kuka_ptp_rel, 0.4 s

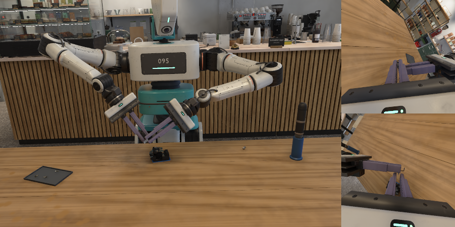R joints -59 135 48 118 -69 26 35, 449 -64 128, 21 59 -78, 41 -78 -47, 13. L joints 84 43 -103 120 32 -21 -67, 475 -46 135, 43 -78 -45, -22 -57 79, 7. Torso joints 289. Base. Camera 1406 72 552, -94 -4 -33, -3 100 -4

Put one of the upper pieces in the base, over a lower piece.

R: PTP_REL {A1 1.93, A2 -2.20, A3 -1.32, A4 1.98, A5 0.43, A6 1.26, A7 -1.70}
L: PTP_REL {A1 1.78, A2 0.19, A3 2.05, A4 1.48, A5 9.88, A6 -5.02, A7 -1.03}
L: GRIP(0.0)
SET_torso({t1 1.7})
